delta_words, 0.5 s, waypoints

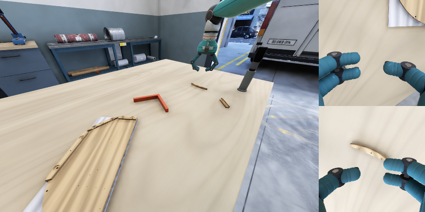R 236 189 591, 1 100 0, -94 1 33, 30, tips 0 -24 129, 12 23 131, -12 23 131. L -316 140 -20, -1 100 0, 99 1 -17, 30, tips 0 24 129, 12 -23 131, -12 -23 131. Base. Head -45 36. Camera 292, 0 59 81, 100 0 0

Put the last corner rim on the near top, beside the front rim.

R right 9 down 23 away 1 ccw 51 close 1t500500500i500500500m500500500 L right 0 open 1t500500500i500500500m500500501
